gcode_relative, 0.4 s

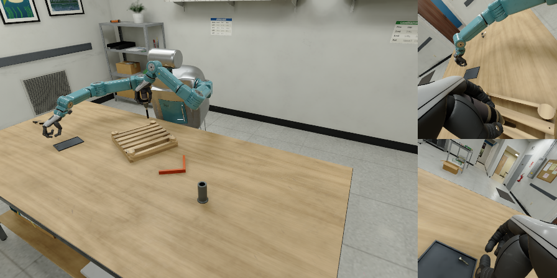R 743 -500 48, 21 15 -96, 84 -53 10, 1, tips 18 35 106, 19 58 107, 6 44 74. L 458 -16 227, -4 11 -99, -35 93 12, 25, tips 19 -28 123, 24 -68 125, 6 -69 124. Base. Camera 1654 835 761, -81 -31 -49, -35 94 -2

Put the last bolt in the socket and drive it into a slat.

T1 G91 G1 X9.7 Y13.1 Z-26.5 A0.1 B0.0 C-1.7 S0.8
T2 G91 G1 X0.0 Y0.0 Z0.0 A0.0 B0.0 C0.0 S10.0
